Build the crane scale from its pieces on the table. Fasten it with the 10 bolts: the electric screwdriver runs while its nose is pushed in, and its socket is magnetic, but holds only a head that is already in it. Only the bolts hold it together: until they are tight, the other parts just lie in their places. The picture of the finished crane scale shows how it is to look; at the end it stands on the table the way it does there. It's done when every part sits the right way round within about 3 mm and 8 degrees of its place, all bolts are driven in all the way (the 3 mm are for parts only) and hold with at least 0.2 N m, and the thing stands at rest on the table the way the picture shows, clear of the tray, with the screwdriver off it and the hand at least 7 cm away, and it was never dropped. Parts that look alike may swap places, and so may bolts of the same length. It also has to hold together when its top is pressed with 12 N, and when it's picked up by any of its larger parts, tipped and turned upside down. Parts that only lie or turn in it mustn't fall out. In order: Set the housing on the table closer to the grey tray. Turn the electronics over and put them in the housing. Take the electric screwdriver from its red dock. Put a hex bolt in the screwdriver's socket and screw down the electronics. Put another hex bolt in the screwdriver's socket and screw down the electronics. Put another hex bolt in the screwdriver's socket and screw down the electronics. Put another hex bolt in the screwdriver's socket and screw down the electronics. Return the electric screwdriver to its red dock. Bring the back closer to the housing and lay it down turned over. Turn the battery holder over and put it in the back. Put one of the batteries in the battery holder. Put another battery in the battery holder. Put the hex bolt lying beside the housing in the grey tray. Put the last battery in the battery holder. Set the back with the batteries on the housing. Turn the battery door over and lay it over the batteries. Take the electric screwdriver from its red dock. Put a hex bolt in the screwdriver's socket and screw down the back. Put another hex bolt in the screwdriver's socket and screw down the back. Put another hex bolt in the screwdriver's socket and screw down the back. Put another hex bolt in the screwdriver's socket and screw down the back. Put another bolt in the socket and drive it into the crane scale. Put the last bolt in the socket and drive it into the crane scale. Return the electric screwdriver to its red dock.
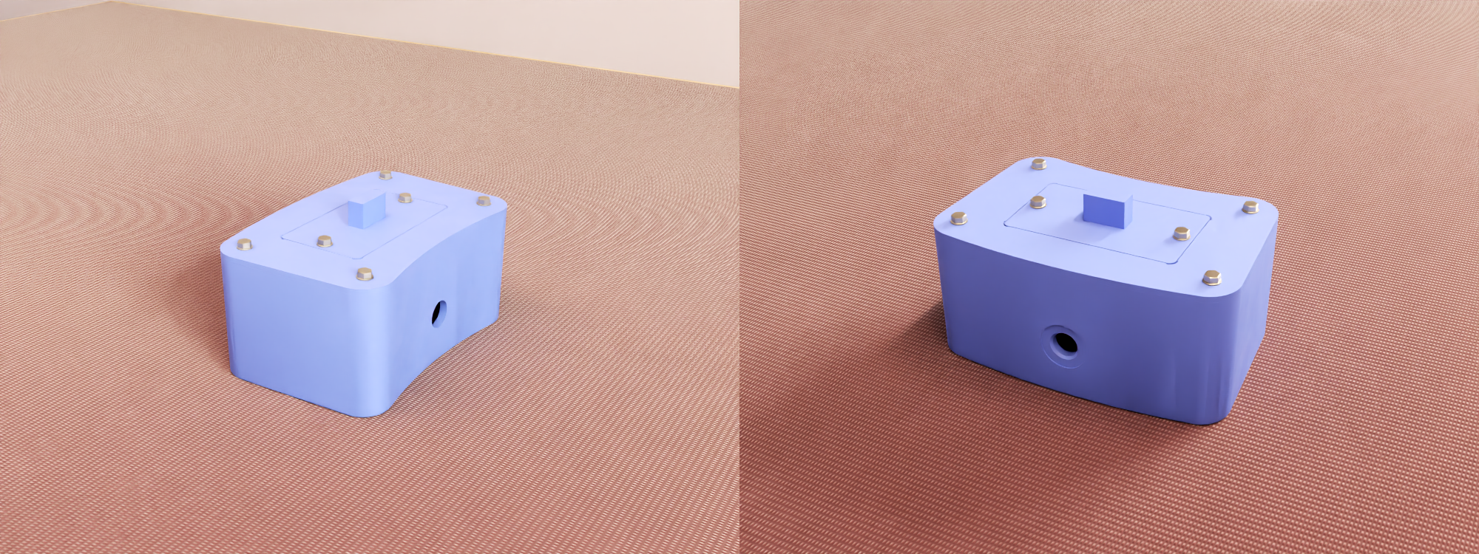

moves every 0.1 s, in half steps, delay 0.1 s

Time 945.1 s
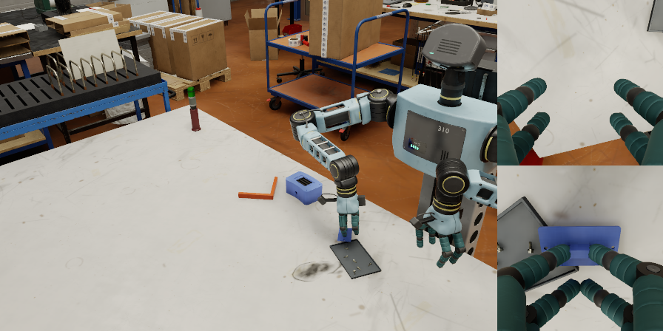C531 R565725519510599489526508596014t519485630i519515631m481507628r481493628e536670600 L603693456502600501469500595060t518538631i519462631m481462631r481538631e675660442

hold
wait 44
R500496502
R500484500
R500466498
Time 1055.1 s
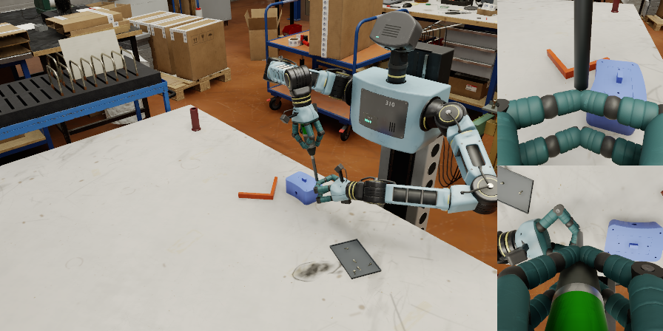C531 R537669562514598483437522575000t519494626i519506627m481513630r481484630e516633644 L542709556429531563566499575000t519505608i519496608m481495609r481505608e656688506

hold
R502496502498492502500
hold
Li500508494
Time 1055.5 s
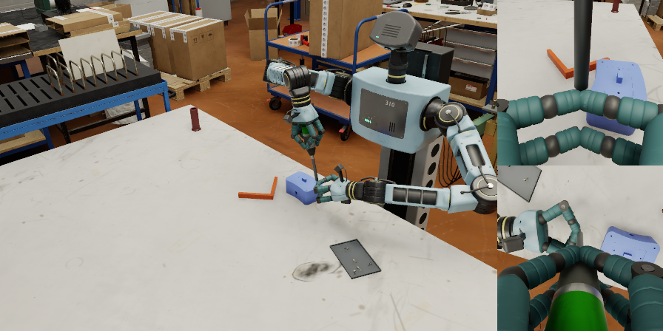C531 R537669562514597482427523564000t519494626i519506627m481513630r481484630e515634644 L542709556429531563566499575000t519504608i519496608m481495609r481505608e656687506

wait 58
Lt500496497i500507495r500491494
Lt500500498i500502497m500504496r500496496
Lt500505500i500496499m500497499r500503499
Lt500507501i500492501m500493500r500506500
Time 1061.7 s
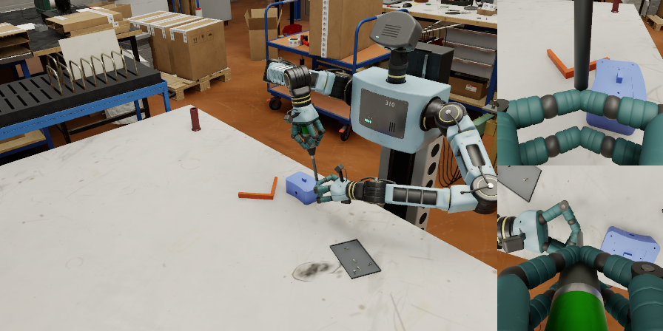C531 R537669562514597482427523564000t519494626i519506627m481513630r481484630e515634644 L542709556429531563566499575000t519505608i519496608m481495609r481506609e656687506

Lt500507502i500492502r500506501
Lt500504501r500504501
Li500498501
hold
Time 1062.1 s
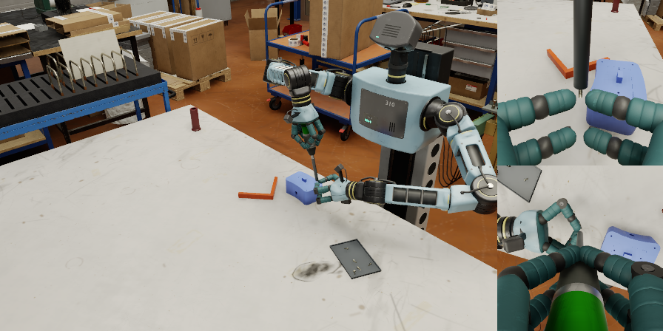C531 R537668562514597482427523564000t519494626i519506627m481513630r481484630e515634644 L542709556429531563566499575007t519512609i519488609m481489609r481511609e656687506

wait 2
R501496504 L503498507498502502500
R502490511502500502500 L508494522498508502500
R510494522505500507500 L515490538500514502500t500510500i500490500m500490500r500510500
R528512544512500512500 L523488551500520500500t500519506i500481506m500481506r500520506
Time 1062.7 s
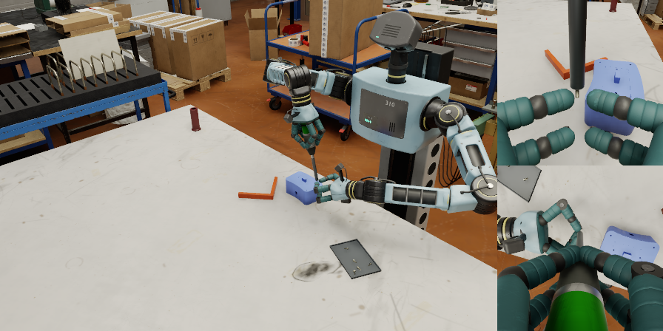C531 R537668562514597482427522564000t519494626i519506627m481513630r481484630e515634644 L543708558430531564567499574009t519513609i519488609m481488609r481512609e656688506

R547536564519500518500 L527490558500520500500t500521509i500478509m500479509r500522509
R560554577522500523500e503486515 L531498563i500484507
R559562573522500523500 L531504563
R544562555517500518500 L528508556m500496501
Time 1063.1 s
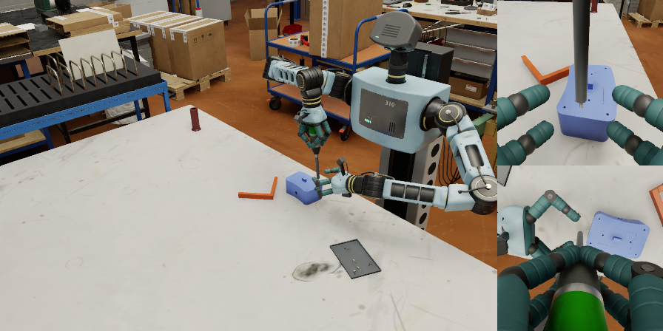C531 R544674572504600491425508566000t519494626i519506627m481513630r481484630e515633647 L547707567436531570574500568051t519534618i519467617m481467617r481533617e655688506

R528552534 L521506547r500501500
R513534517 L515504529m500499500
L507500516
hold
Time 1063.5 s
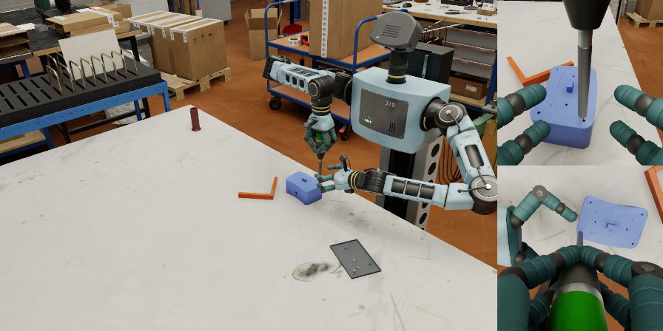C531 R548682577498600497425500566000t519494626i519506627m481513630r481484630e515633647 L550708574436531570574499567054t519535618i519465618m481465618r481535618e656688506

hold
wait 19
R502500500
hold
R502504500
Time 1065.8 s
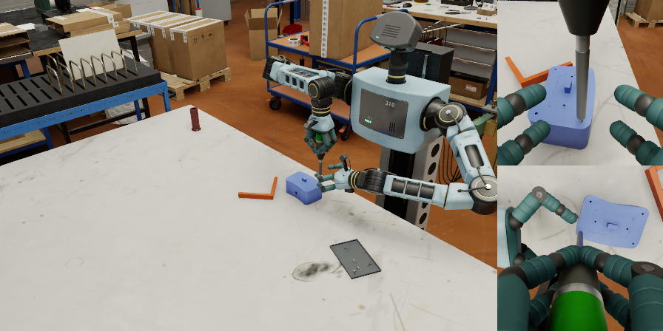C531 R548683577498600497425500566000t519494626i519506627m481513630r481484630e515633647 L550708574436531571574499567054t519535618i519465618m481465618r481535618e656688506

R502504500
R502506502
R502498502
hold
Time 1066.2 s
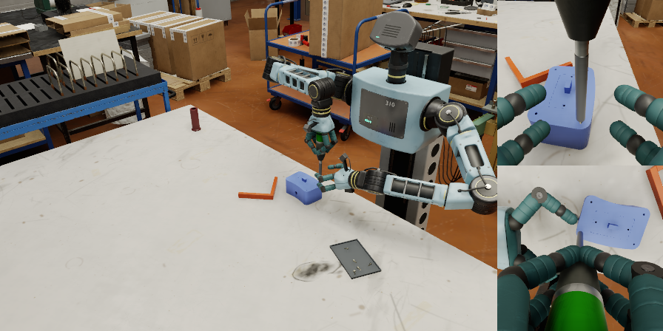C531 R548683577498600497425500566000t519494626i519506627m481513630r481484630e515633647 L550708574436531571574499567054t519535618i519465618m481465618r481535618e656688506

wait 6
R502498500
hold
R504498501
hold
R504498503
R501498504
